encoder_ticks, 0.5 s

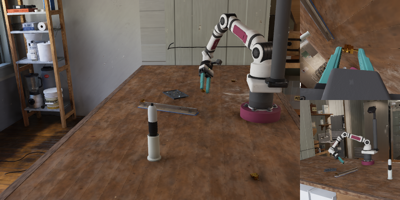R joints 59 62 79 -8 105 -66, 252 -221 61, 3 79 -61, -63 -46 -63, 34. Camera 206 1356 516, 20 -93 -31, -98 -20 -4
2723,2748,2947,1956,3247,1300,34

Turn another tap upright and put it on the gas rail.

2600,2835,2818,1825,3441,1455,32
